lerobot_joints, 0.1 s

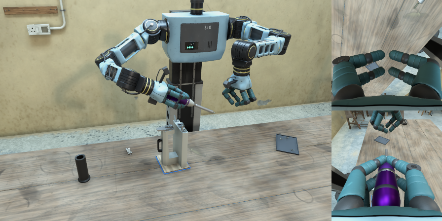R joints 44 55 -39 86 125 -78 15, 510 -192 309, 2 90 -44, 100 -2 1, 0, tips 20 -6 129, 19 5 131, -19 9 129, -19 -11 130. L joints 85 15 -83 77 -96 96 -93, 515 30 264, 0 3 -100, -90 -43 -1, 6, tips 19 11 109, 19 -11 109, -19 -11 109, -19 11 109. Torso joints 755. Base. Camera 1327 -441 709, -87 19 -46, 22 98 0
{"right_j1.pos": 44.2, "right_j2.pos": 55.4, "right_j3.pos": -38.8, "right_j4.pos": 85.5, "right_j5.pos": 125.3, "right_j6.pos": -77.7, "right_j7.pos": 15.0, "right_grip.pos": 0, "right_thumb_x.pos": 19.8, "right_thumb_y.pos": -6.2, "right_thumb_z.pos": 129.3, "right_index_x.pos": 18.6, "right_index_y.pos": 5.0, "right_index_z.pos": 130.6, "right_middle_x.pos": -18.6, "right_middle_y.pos": 9.4, "right_middle_z.pos": 129.1, "right_ring_x.pos": -18.6, "right_ring_y.pos": -10.6, "right_ring_z.pos": 130.0, "left_j1.pos": 85.5, "left_j2.pos": 14.6, "left_j3.pos": -83.2, "left_j4.pos": 76.7, "left_j5.pos": -96.4, "left_j6.pos": 95.9, "left_j7.pos": -93.3, "left_grip.pos": 5, "left_thumb_x.pos": 18.6, "left_thumb_y.pos": 11.3, "left_thumb_z.pos": 109.0, "left_index_x.pos": 18.6, "left_index_y.pos": -11.0, "left_index_z.pos": 109.1, "left_middle_x.pos": -18.6, "left_middle_y.pos": -11.3, "left_middle_z.pos": 109.3, "left_ring_x.pos": -18.6, "left_ring_y.pos": 11.0, "left_ring_z.pos": 109.3, "t1.pos": 755.0, "forward.pos": 0.0, "left.pos": 0.0, "turn_left.pos": 0.0}

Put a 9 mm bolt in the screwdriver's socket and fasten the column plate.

{"right_j1.pos": 49.0, "right_j2.pos": 57.9, "right_j3.pos": -42.2, "right_j4.pos": 88.4, "right_j5.pos": 122.1, "right_j6.pos": -78.5, "right_j7.pos": 19.6, "right_grip.pos": 0, "right_thumb_x.pos": 18.8, "right_thumb_y.pos": 1.4, "right_thumb_z.pos": 125.9, "right_index_x.pos": 18.6, "right_index_y.pos": -10.2, "right_index_z.pos": 122.6, "right_middle_x.pos": -18.6, "right_middle_y.pos": -2.4, "right_middle_z.pos": 124.5, "right_ring_x.pos": -18.6, "right_ring_y.pos": 3.0, "right_ring_z.pos": 124.2, "left_j1.pos": 84.5, "left_j2.pos": 17.9, "left_j3.pos": -83.0, "left_j4.pos": 79.9, "left_j5.pos": -96.7, "left_j6.pos": 95.7, "left_j7.pos": -82.0, "left_grip.pos": 6, "left_thumb_x.pos": 18.6, "left_thumb_y.pos": 11.4, "left_thumb_z.pos": 109.0, "left_index_x.pos": 18.6, "left_index_y.pos": -11.0, "left_index_z.pos": 109.0, "left_middle_x.pos": -18.6, "left_middle_y.pos": -11.4, "left_middle_z.pos": 109.2, "left_ring_x.pos": -18.6, "left_ring_y.pos": 11.1, "left_ring_z.pos": 109.2, "t1.pos": 755.2, "forward.pos": 0.0, "left.pos": 0.0, "turn_left.pos": 0.0}
